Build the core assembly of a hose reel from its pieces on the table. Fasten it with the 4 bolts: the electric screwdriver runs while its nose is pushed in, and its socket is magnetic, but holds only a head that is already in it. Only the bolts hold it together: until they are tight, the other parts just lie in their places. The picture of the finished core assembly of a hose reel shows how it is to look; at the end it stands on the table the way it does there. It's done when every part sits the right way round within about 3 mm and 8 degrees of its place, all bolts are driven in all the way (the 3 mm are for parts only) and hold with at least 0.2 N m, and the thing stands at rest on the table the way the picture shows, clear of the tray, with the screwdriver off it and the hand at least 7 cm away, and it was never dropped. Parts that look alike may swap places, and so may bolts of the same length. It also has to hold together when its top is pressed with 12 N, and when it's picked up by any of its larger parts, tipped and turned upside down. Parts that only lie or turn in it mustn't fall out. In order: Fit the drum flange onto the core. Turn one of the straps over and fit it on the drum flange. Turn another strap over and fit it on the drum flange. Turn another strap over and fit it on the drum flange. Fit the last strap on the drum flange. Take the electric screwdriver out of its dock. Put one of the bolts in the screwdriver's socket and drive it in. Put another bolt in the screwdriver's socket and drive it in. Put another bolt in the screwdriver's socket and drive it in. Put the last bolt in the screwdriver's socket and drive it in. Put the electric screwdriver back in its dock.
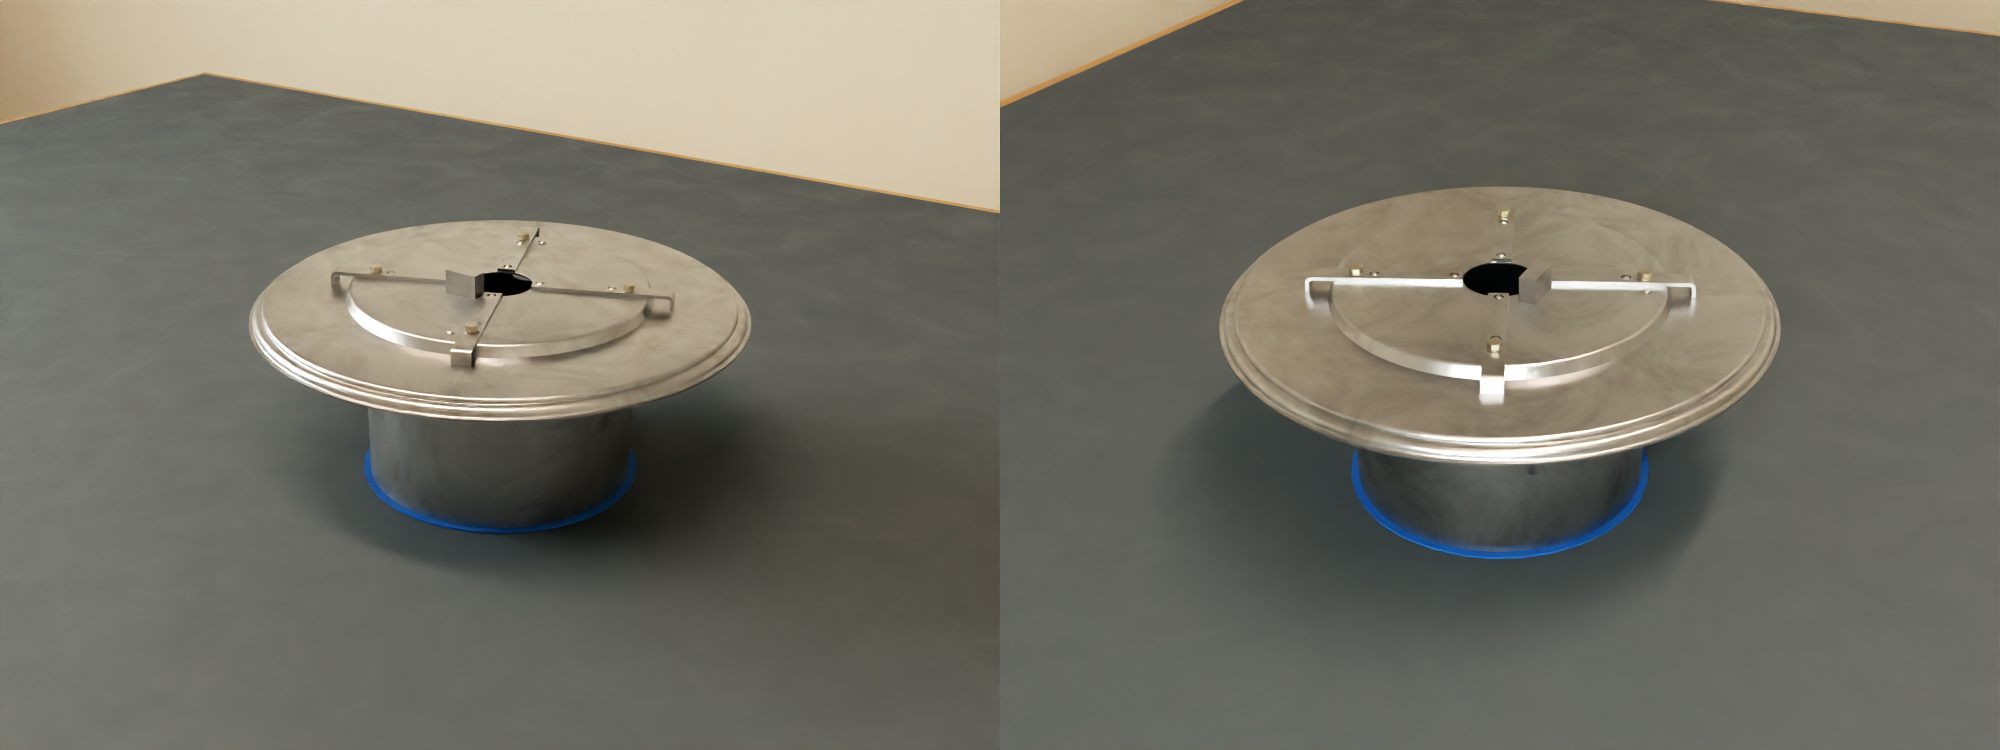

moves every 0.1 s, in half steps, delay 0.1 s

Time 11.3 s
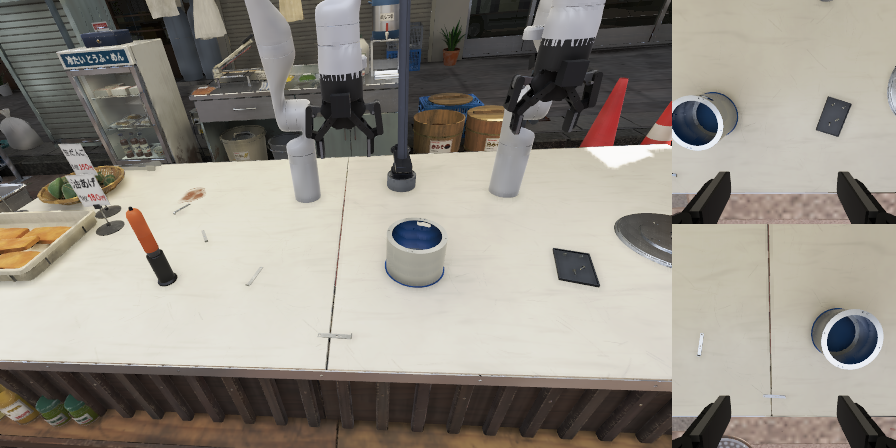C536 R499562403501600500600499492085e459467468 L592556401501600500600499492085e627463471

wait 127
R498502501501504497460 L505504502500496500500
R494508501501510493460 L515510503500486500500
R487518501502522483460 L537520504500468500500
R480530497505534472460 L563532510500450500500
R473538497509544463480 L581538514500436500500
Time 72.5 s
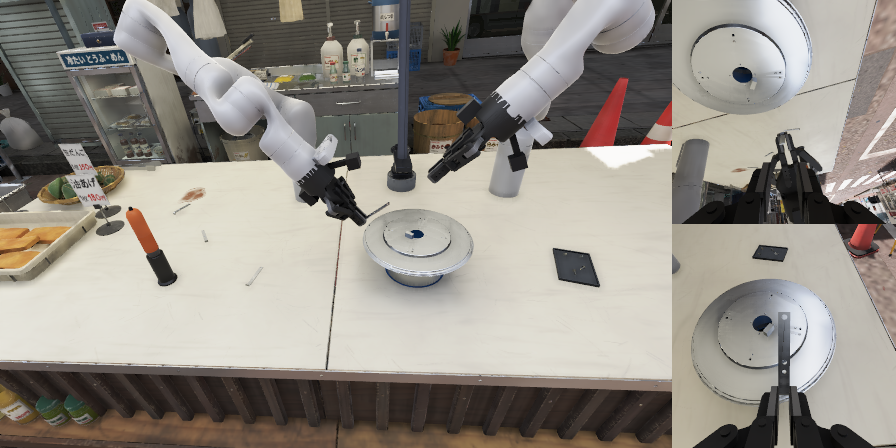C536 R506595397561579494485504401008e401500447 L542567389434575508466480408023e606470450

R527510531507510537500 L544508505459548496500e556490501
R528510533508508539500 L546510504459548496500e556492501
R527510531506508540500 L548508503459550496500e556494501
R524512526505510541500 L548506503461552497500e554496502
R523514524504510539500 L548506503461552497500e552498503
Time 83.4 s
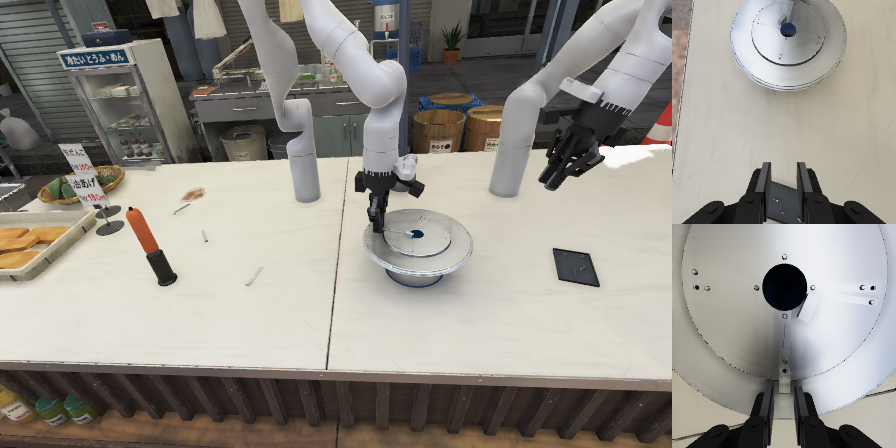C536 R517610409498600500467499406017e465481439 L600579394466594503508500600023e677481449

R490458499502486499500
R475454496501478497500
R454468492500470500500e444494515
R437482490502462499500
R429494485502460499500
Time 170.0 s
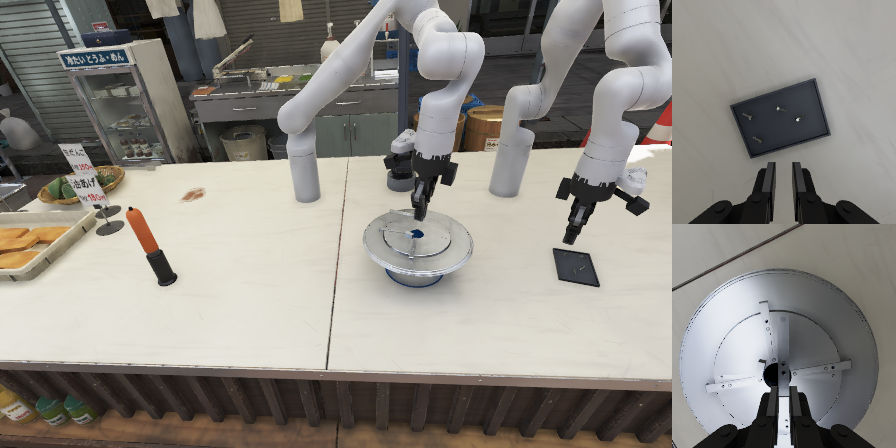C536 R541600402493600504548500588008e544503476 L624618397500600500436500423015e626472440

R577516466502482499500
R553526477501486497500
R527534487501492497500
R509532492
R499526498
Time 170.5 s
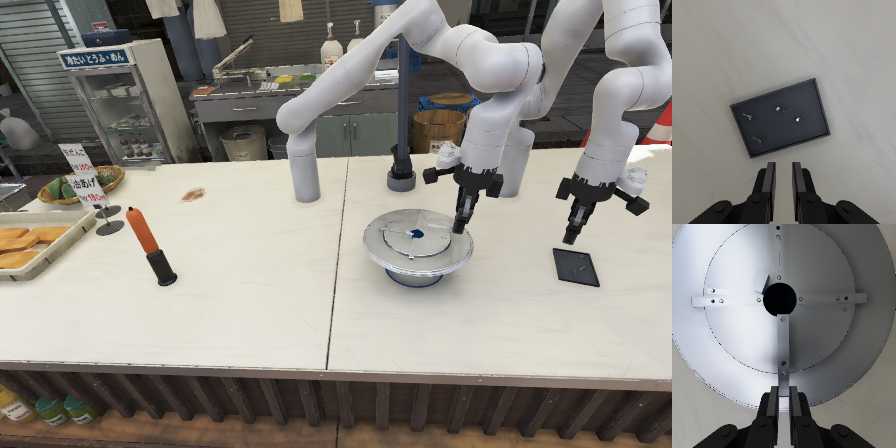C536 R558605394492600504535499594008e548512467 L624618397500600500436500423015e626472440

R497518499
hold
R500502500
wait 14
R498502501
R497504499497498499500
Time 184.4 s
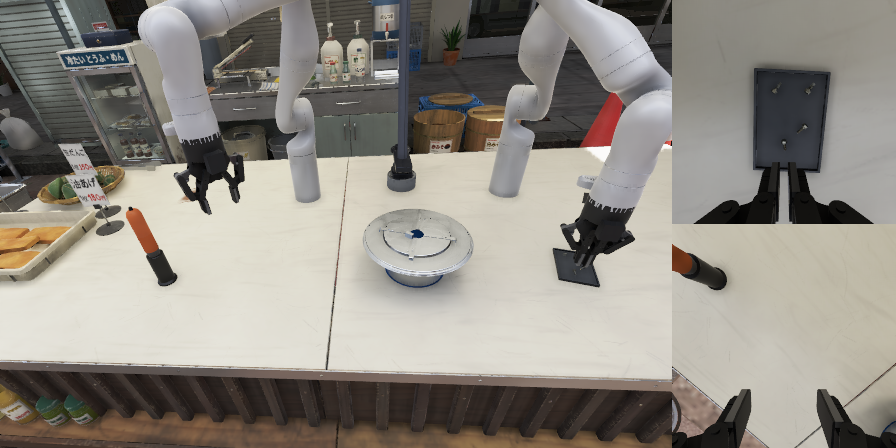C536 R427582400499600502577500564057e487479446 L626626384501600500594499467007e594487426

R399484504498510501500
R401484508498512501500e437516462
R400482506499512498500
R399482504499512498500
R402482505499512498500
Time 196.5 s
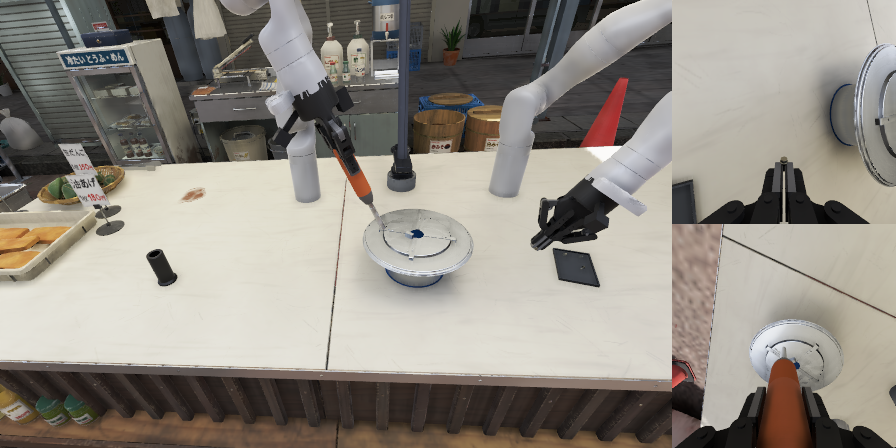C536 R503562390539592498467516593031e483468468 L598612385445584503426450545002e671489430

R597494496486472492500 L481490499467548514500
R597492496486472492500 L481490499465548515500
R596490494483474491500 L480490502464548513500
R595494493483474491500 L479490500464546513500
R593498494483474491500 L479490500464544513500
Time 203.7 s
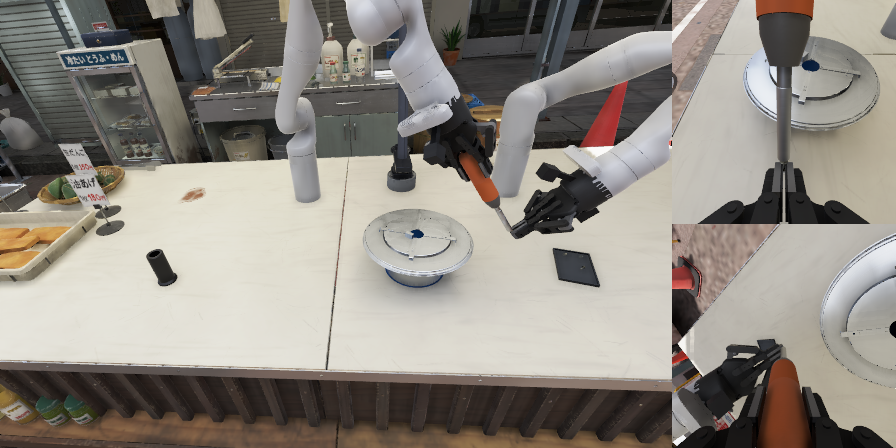C536 R559568386553585496432546557031e494474461 L586603385430571506508500600002e694510427

hold
R502498499505506497500
R502500499512518498500
R503500501517526497500
R501500502520530498500
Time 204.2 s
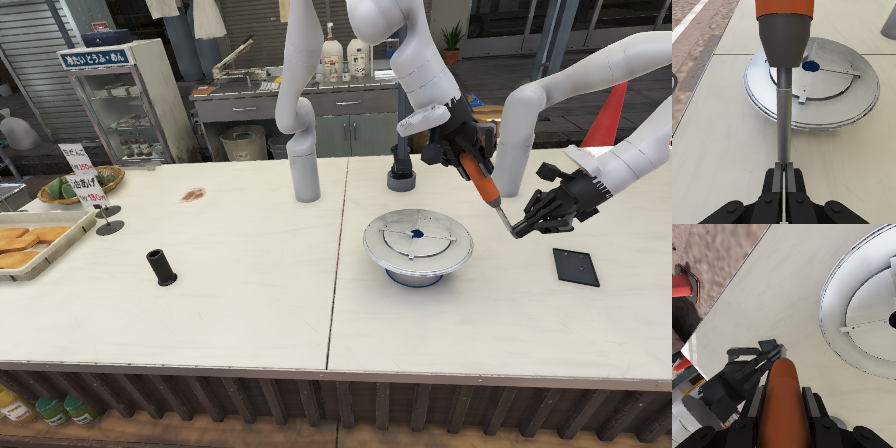C536 R559567386553584496437543565031e495474461 L586603385429571506508500600002e694510427

R501500502520530498500
R500500500520528498500
R500500500519528496500
R500500500520530495500
R503500501520530498500
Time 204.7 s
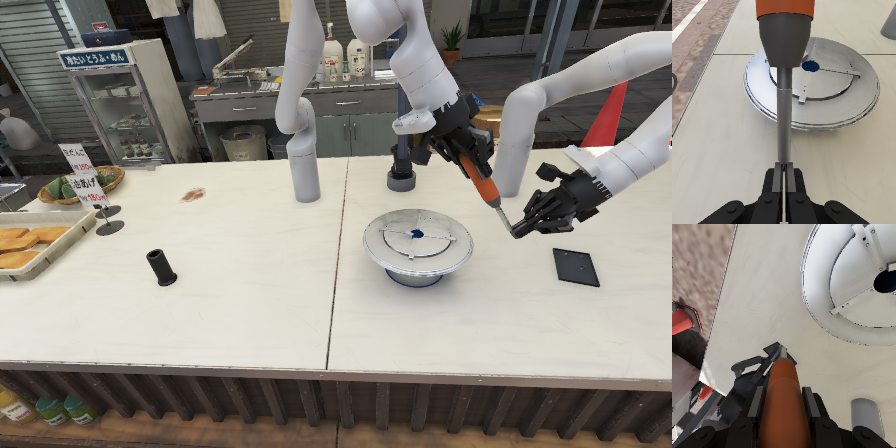C536 R559568387554584496459530586031e496474462 L586603385429571506508500600002e694510427

R503498501520528498500
R502500499520528498500
R500500500520530495500
R501500502519530496500
R501500502519528496500
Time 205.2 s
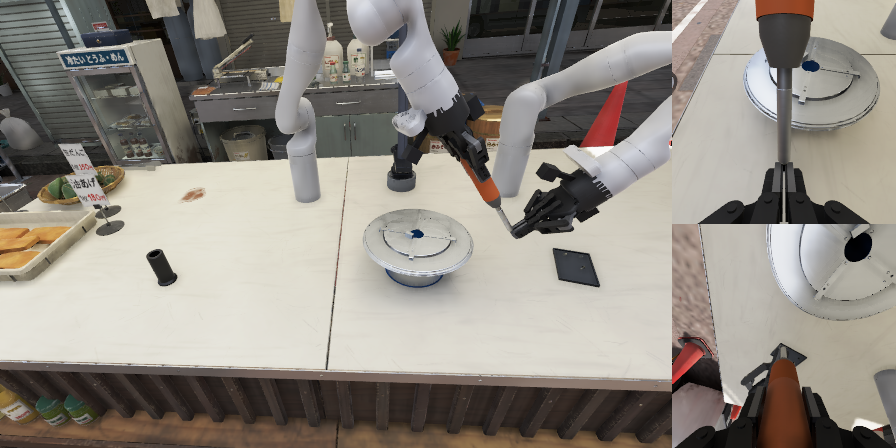C536 R559568387554584496486513598031e498474462 L586603385429571506508500600002e694510427

R502498499520528498500
R502496499520528498500
R503498501520530498500
R500500500520530495500
R500500500520528495500
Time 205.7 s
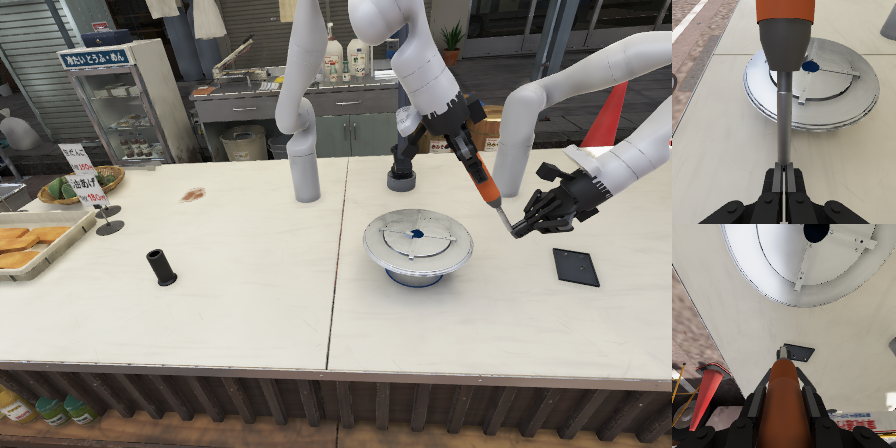C536 R559568387554584496513496599031e499475463 L586603385429570506509500600002e694510427

R500500500519528496500
R503500501513520499500
R503500501506508499500
hold
hold
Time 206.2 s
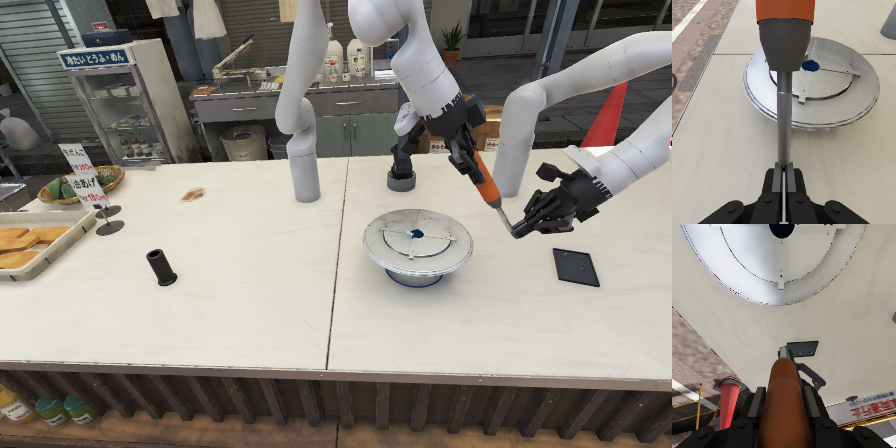C536 R559568387554584497530484594031e500475463 L586603385429571506509500600002e694510427

hold
Re452490484
hold
hold
hold
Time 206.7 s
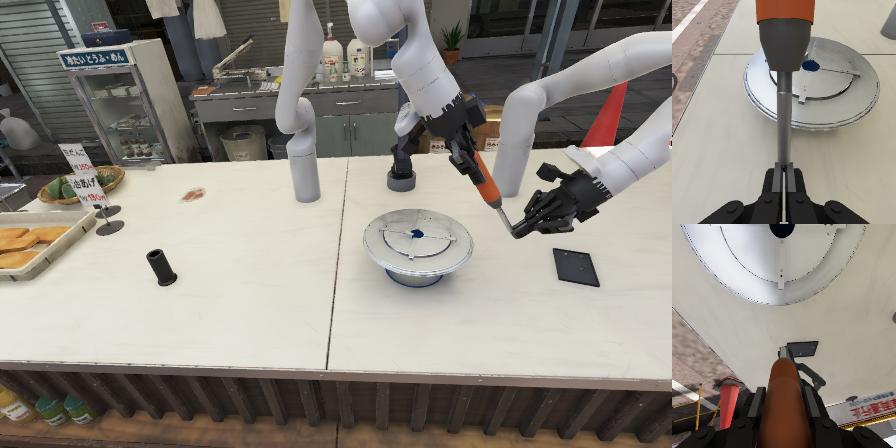C536 R559568387554584497530484594031e495474461 L586603385429571506508500600002e695510427

hold
hold
hold
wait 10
L500498500500500500514
L498500501500500500508
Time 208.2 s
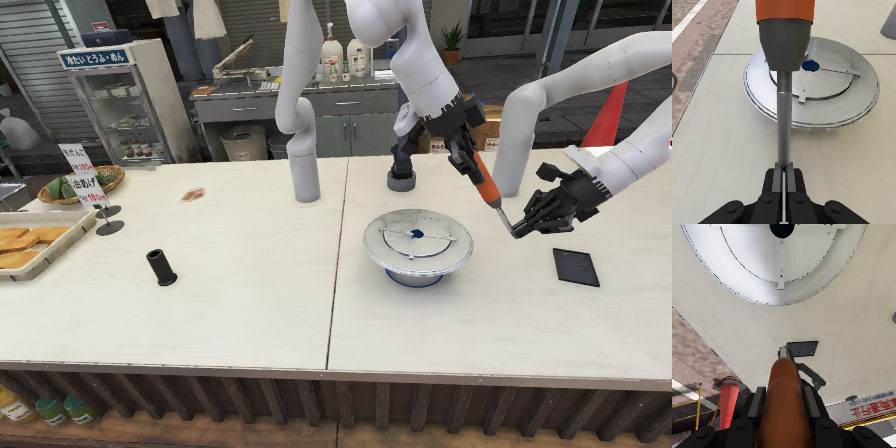C536 R559568387555584497530484594031e494474461 L586603385429571506509500600002e694510427

hold
hold
hold
hold
hold
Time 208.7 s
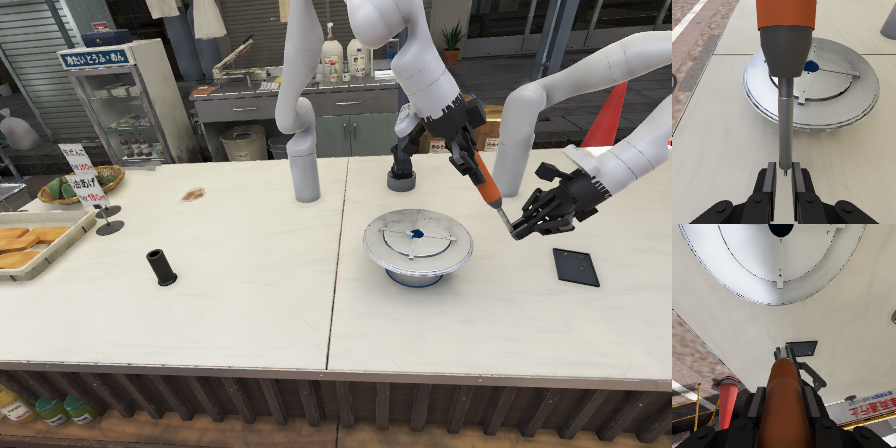C536 R560569388555584497529484594031e494474461 L586603385429571506509500600014e694510427

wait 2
L503500498
L508496498
R497494499 L520496498508492498500
R494488501 L530498499517480493500
R490484503497496502500 L534504499530466488500
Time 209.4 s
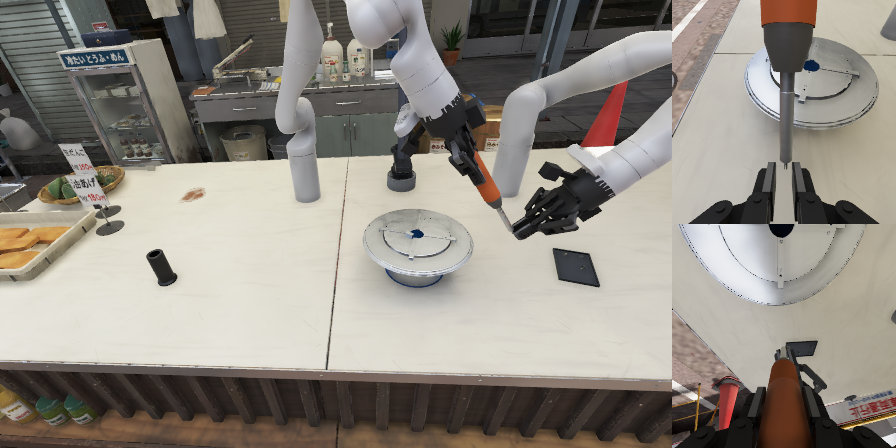C536 R559568387555584497529484594031e494474461 L588603385430571506506498600014e695509428

R489482504492488507500 L529508502541454484500
R490484506490480510500 L527512503545446482500
R491488508485470518500 L525512504543444483500
R492492511482460521500 L528514505542444481494e428438511
R496494514481456522500 L525512504540446482500e411434509
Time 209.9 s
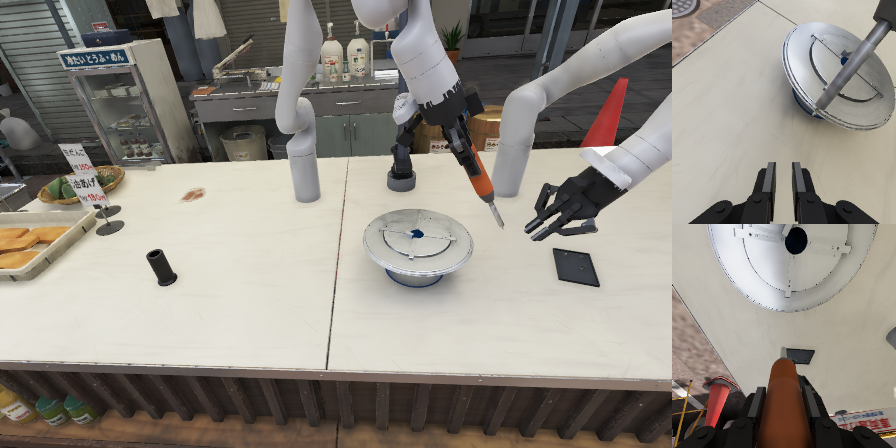C536 R556564388548588498517494598031e494473463 L596605385438578504463466587014e684495432

R494496510482458521500 L524510502537446484500
R494494510485458522500 L524512502532446484500
R494496510487458521500 L525512504531448482500
R495494512488456520500 L526512501530446483500e434468505
R495496512491456521500 L526512501530444483500e421468503
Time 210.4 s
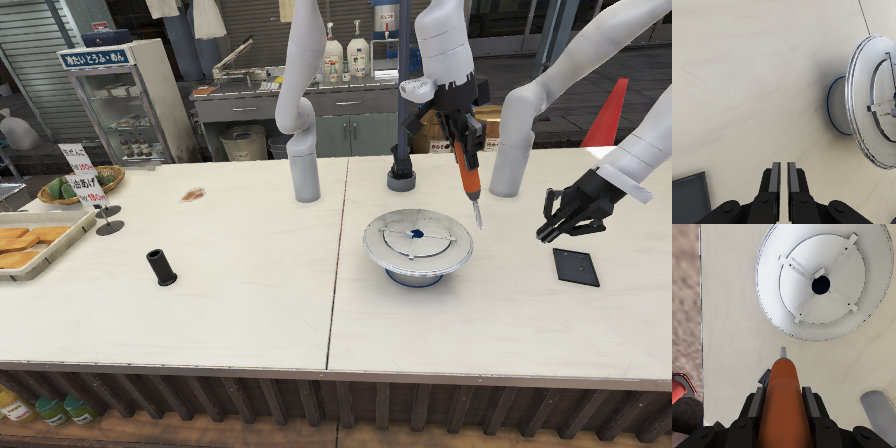C536 R555563391529596499477508597031e498474463 L602608387449586504423452542006e666483434

R494496510492456523500 L528512505528444484500e413470501
R494494510494454522500 L529512507527442483500e410474503
R493494513496452521500 L528512505527438483500e410480500
R492500509497458520500 L525512504527438483500e411486497
R495504507498464517500 L528512500524436482500e412492495
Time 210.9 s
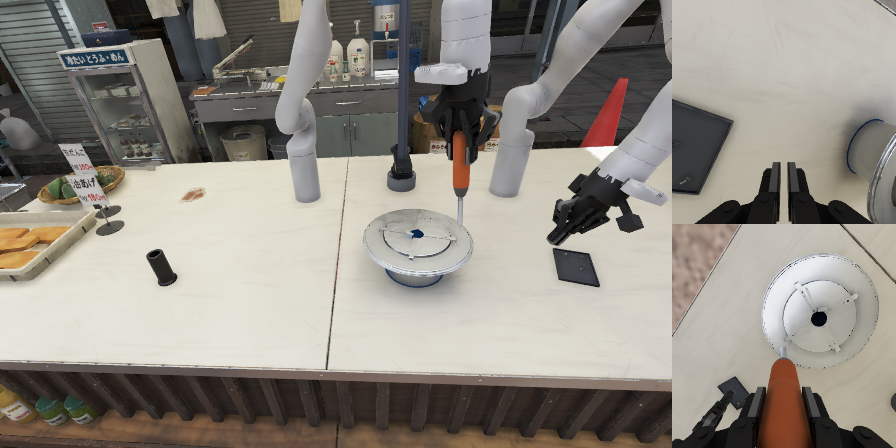C536 R553562394509600501437505578031e504478461 L610611388460592502410461483006e644476434

R499510507498472513500 L530514499522434483500e414498494
R500514504499484507500 L529514502521434484500e414502494
R499520503500492504500 L528512505520434482500e411506493
R500520500 L527512503519432480500e411512493
R502512499 L528512500517432481500e409518489
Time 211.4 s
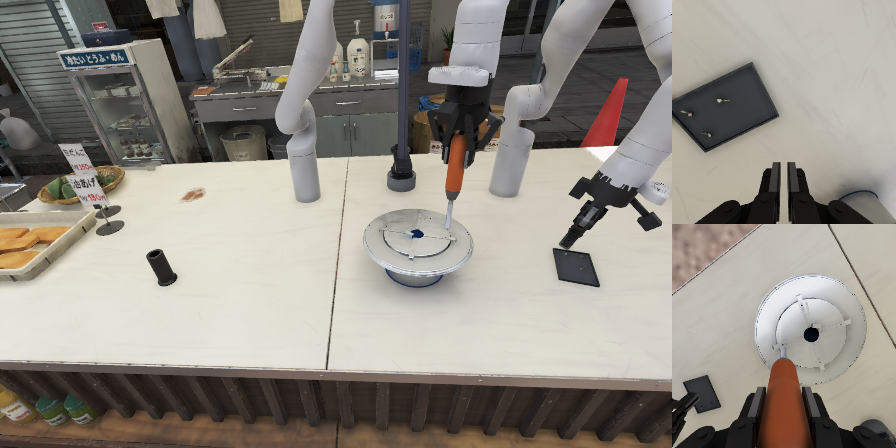C536 R553565395498600501422498562031e508480459 L617614388473596501434482427006e622476433

R502506499 L528514500513432483500e404526485
L528512500512430484500e399534484
L529514502511428482500e392546480
L530514504508426482500e387560479
L531516506506424483500e382576475
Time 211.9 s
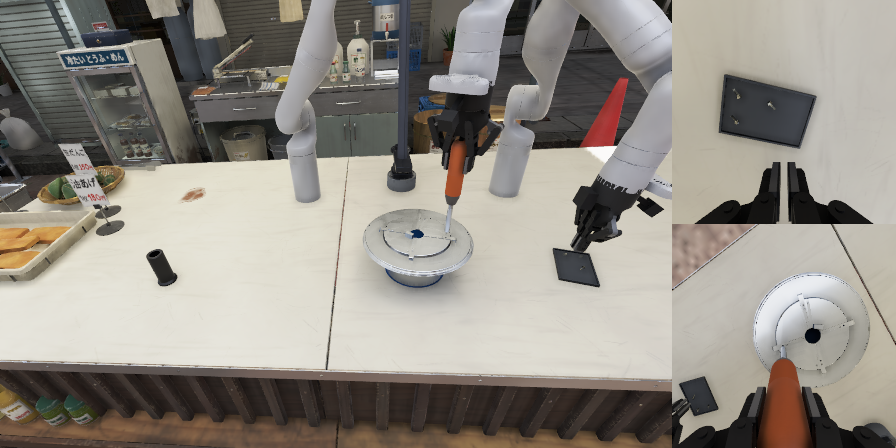C536 R553567395498600501422498562031e509481459 L624617388487599500492499400006e597484430

L528520505505428484500e407572474
L524526502504440486500
L520530503502458492500
L513528502500480496500
L505518502501494497500
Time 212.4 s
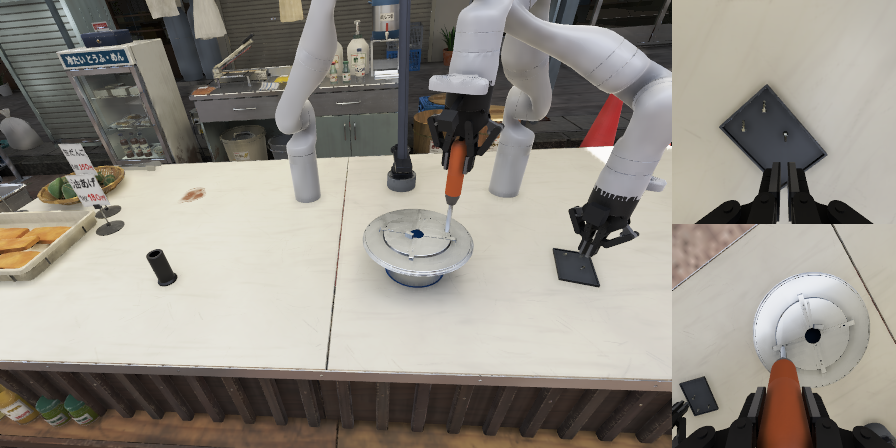C536 R553567395498600501422498562031e509480459 L630623388500600500548500412006e577499424

hold
L500502500
hold
L500500500
hold
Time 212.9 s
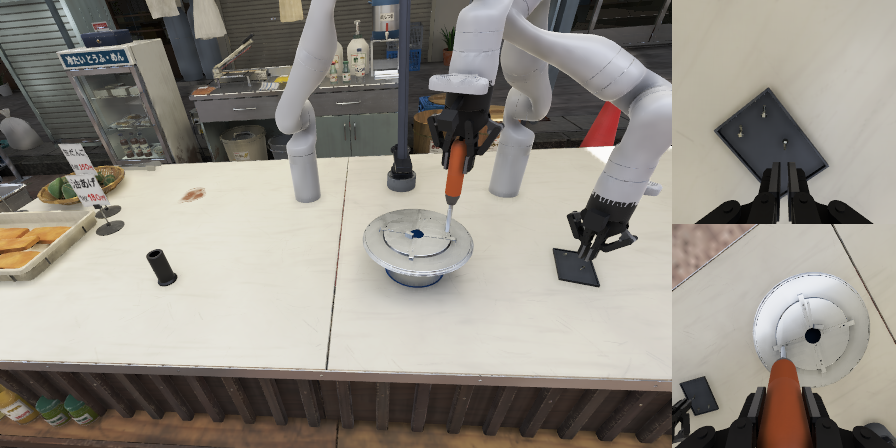C536 R553567395498600501422498562031e509480459 L631625389501600500551500414006e576501423

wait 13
R499500498
R498502497
R498506497
R499510498
R499510498
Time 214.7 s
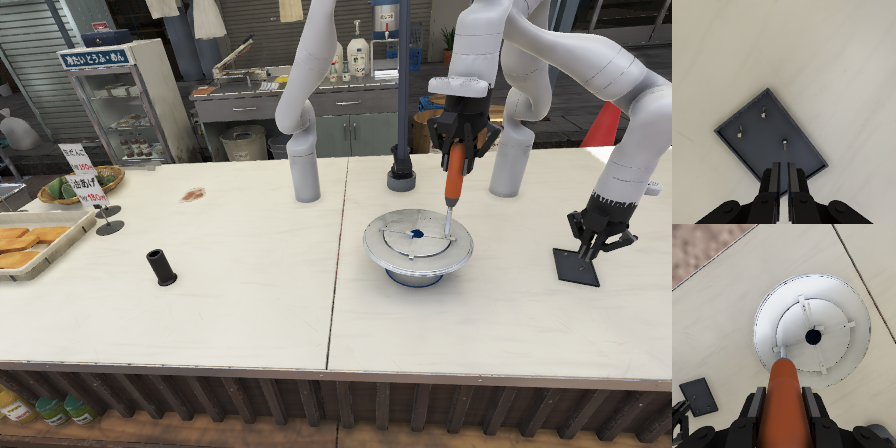C536 R553569395498600501422498562031e509481459 L631625389501600500550500414006e576501423

R500508500
R500504500
R500502500
R500502500
R500504500
R500506500
hold
R500504500
hold
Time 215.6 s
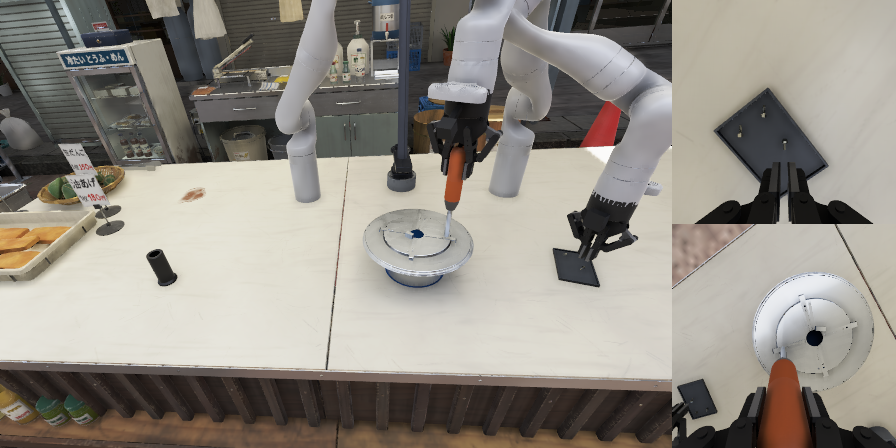C536 R553570395498600501422498562031e509481459 L631625389501600500551500414006e576501423

hold
hold
hold
Re492498493
hold
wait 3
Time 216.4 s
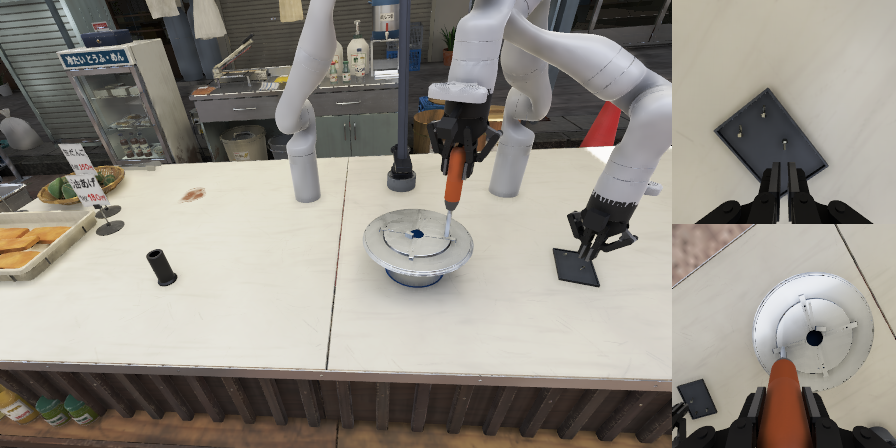C536 R553570395498600501422498562031e508481458 L631625389501600500551500414006e576501423

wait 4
R498508501
R498510501
hold
R500510500
hold
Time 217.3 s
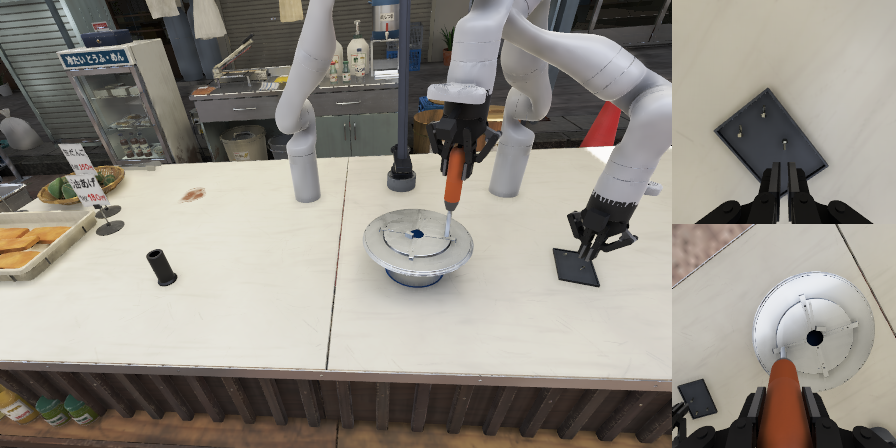C536 R553571395499600501422499562031e507480458 L631625389501600500551500414006e576501423

R499512498
R499510498
R500512500
hold
R498512501
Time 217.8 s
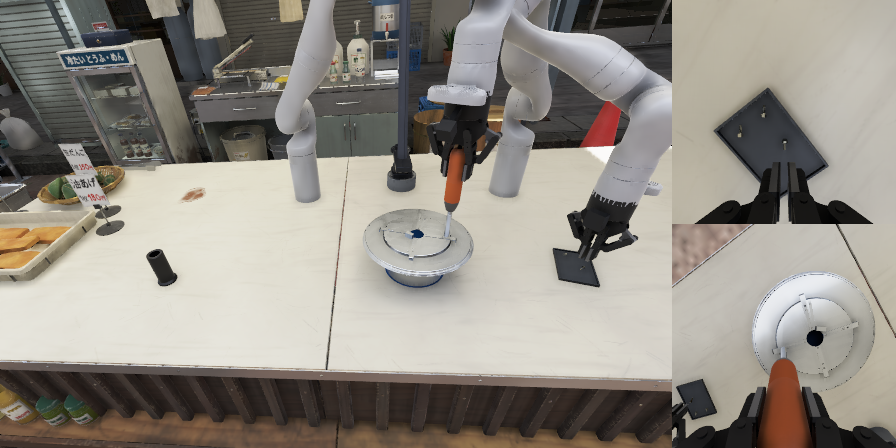C536 R553571395498600501422498562031e508481458 L631625389501600500550500414006e576501423

hold
R497512499
hold
R500512500
R500512500
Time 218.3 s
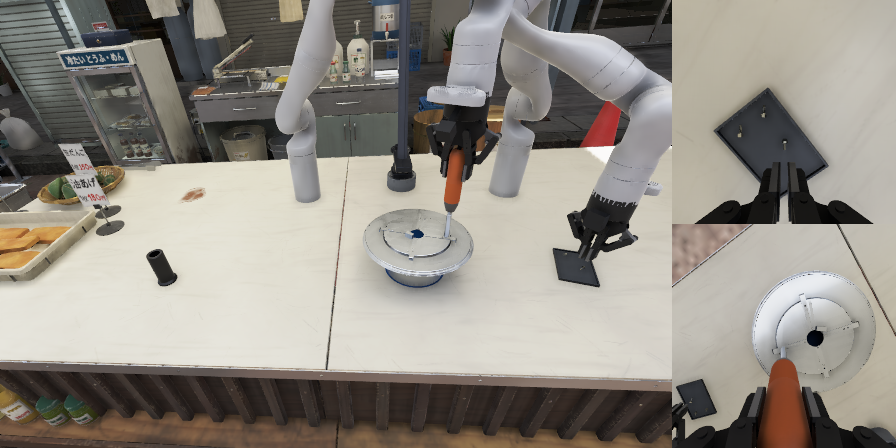C536 R553572395499600501422498562031e507481458 L631625389501600500551500414006e576501423

R500514500
hold
hold
hold
hold
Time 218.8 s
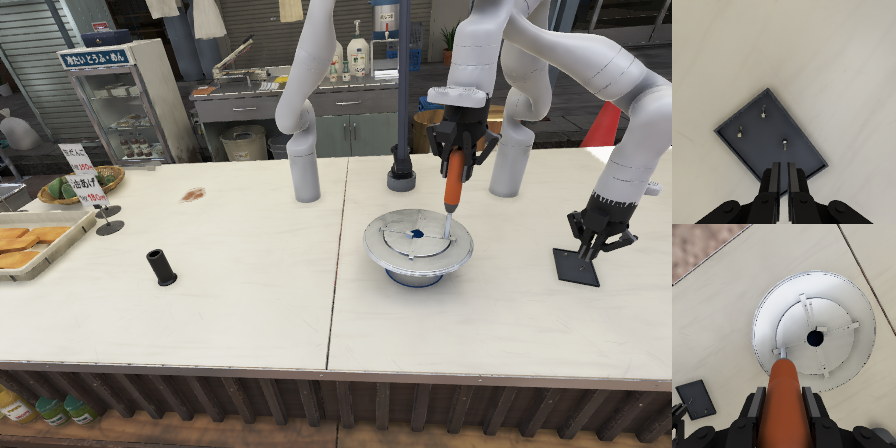C536 R553572395499600501422498562031e508481458 L631625389501600500550500414006e576501423

hold
R500514500
hold
hold
hold
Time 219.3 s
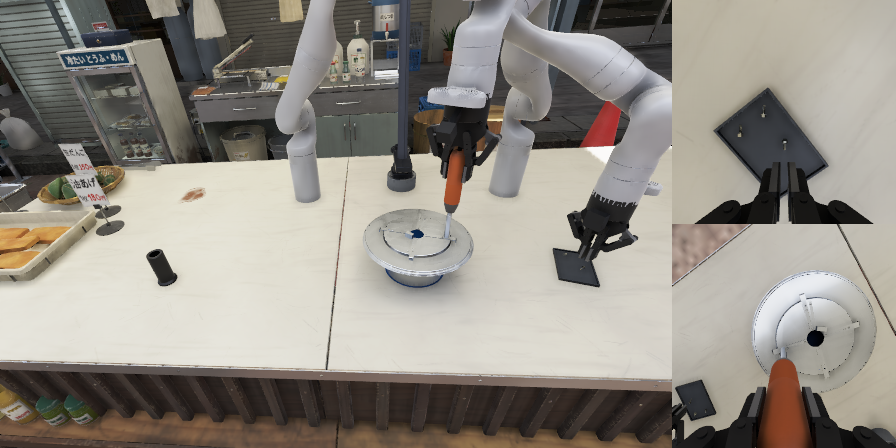C536 R553572395498600501422498562031e508481458 L631625389501600500551500414006e576501423

hold
hold
R497514499
hold
hold
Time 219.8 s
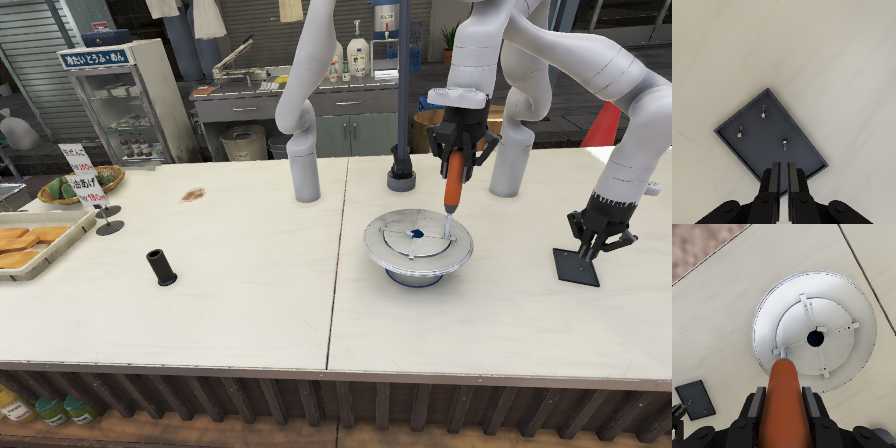C536 R553572395499600501422498562031e508481458 L631625389501600500551500414006e576501423

R500512500
hold
hold
R498514501
hold
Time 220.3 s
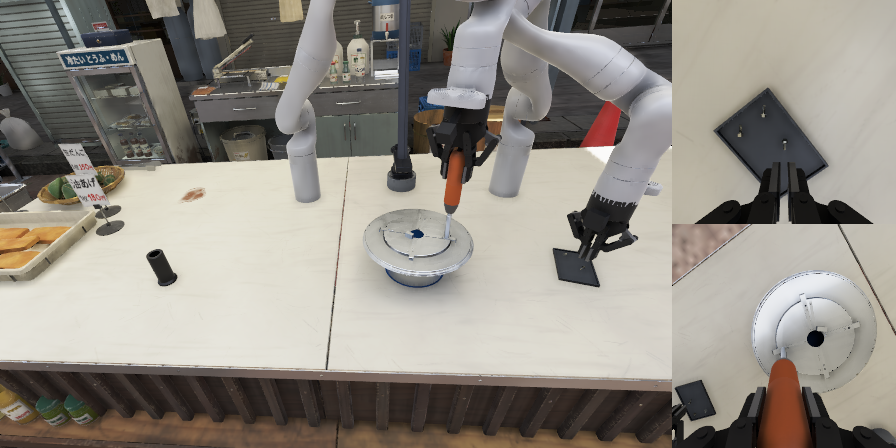C536 R553572395498600501422498562031e508481458 L631625389501600500550500414006e576501423

hold
hold
hold
hold
hold
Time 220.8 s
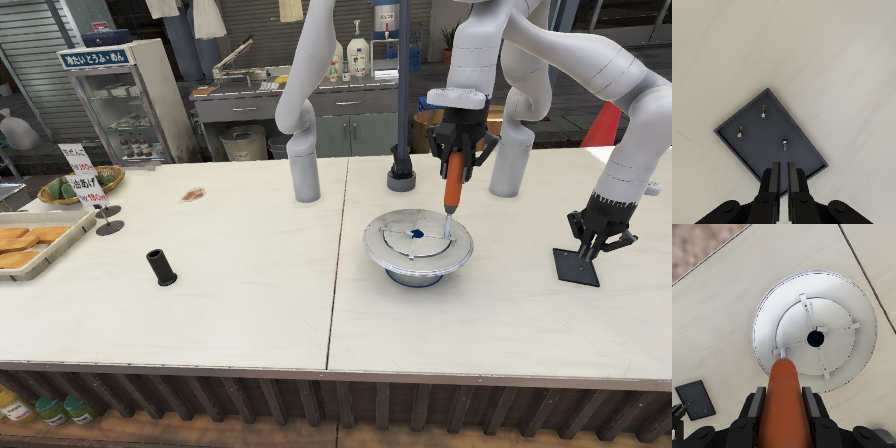C536 R553573395499600501422498562031e508481458 L631625389501600500551500414006e576501423

hold
hold
Re483500482
hold
hold
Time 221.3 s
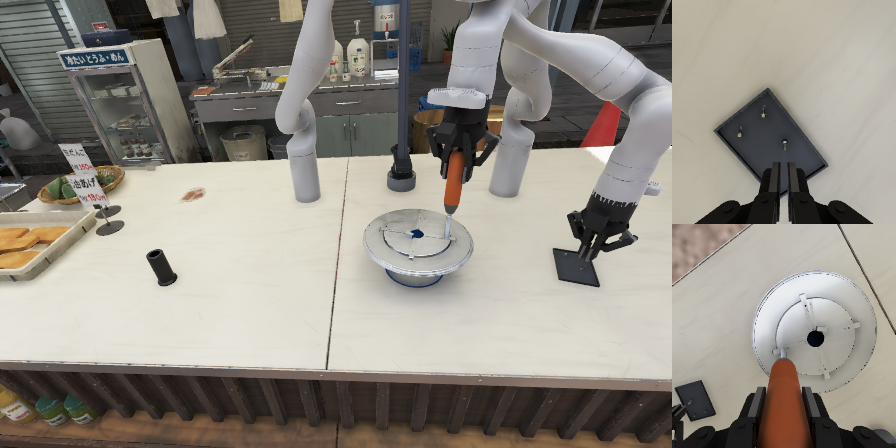C536 R553573395498600500422498562031e506481457 L631625389501600500551500414006e576501423

hold
hold
hold
hold
hold
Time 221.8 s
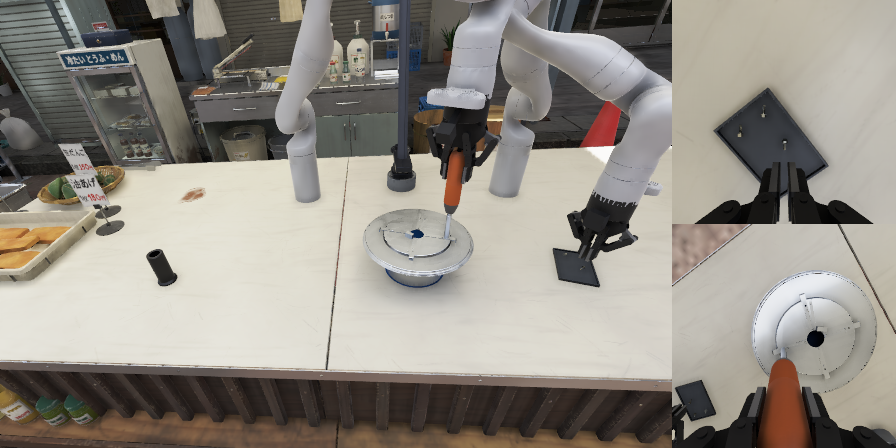C536 R553573395499600501422498562031e505480456 L631625389501600500551500414006e576501423

hold
hold
hold
hold
hold
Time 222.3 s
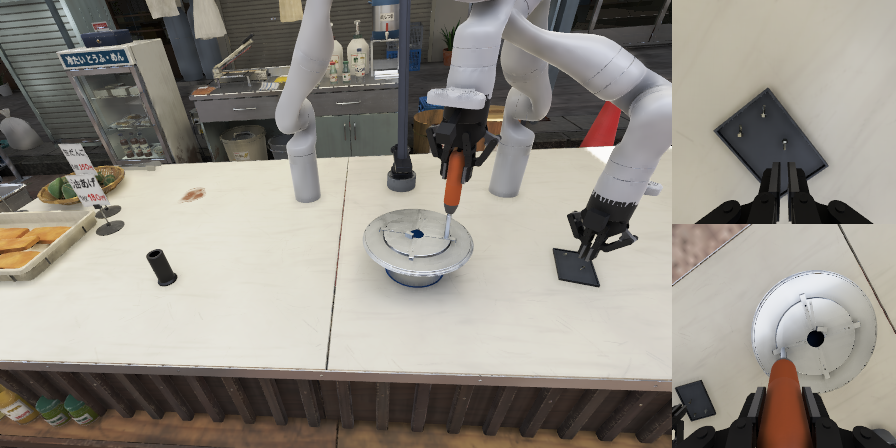C536 R553573395499600501422498562031e505480456 L631625389501600500551500414006e576501423

hold
hold
hold
hold
hold
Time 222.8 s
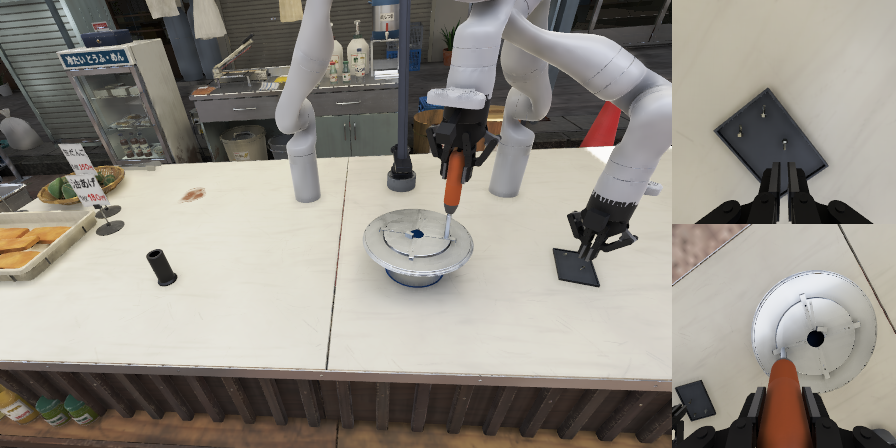C536 R553573395499600501422498562031e505480456 L631625389501600500551500414006e576501423

hold
hold
hold
hold
hold
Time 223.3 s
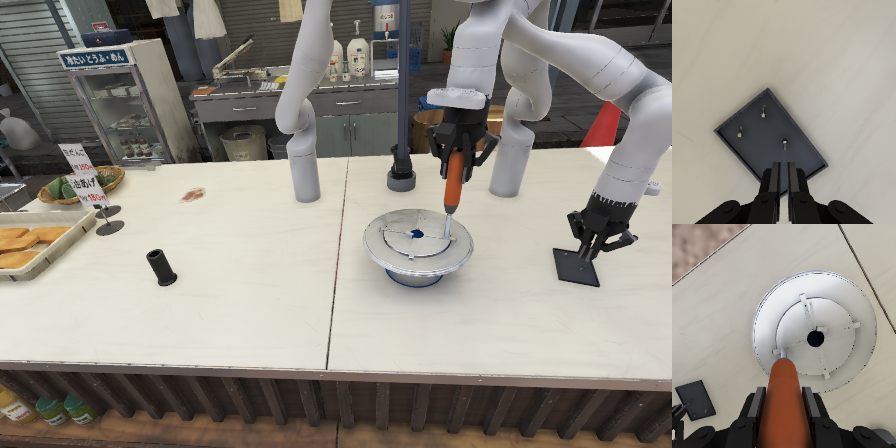C536 R553573395499600501422498562031e505480456 L631625389501600500551500414006e576501423

hold
hold
hold
hold
hold
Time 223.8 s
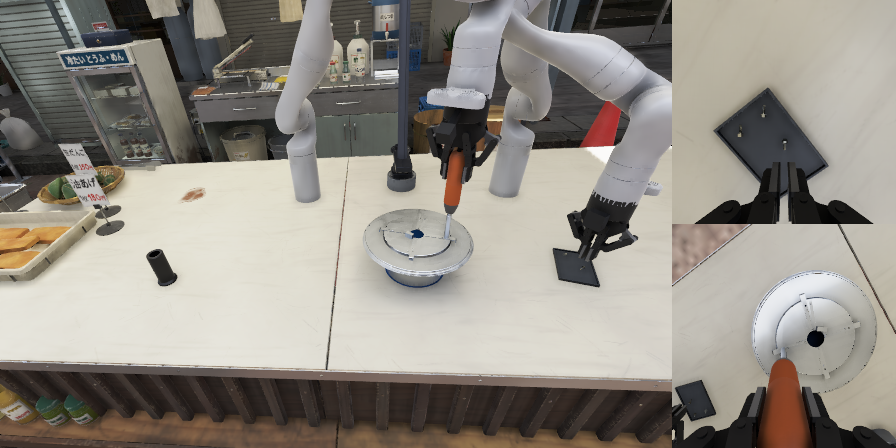C536 R553573395499600501422498562031e505480456 L631625389501600500551500414006e576501423

hold
hold
hold
hold
hold
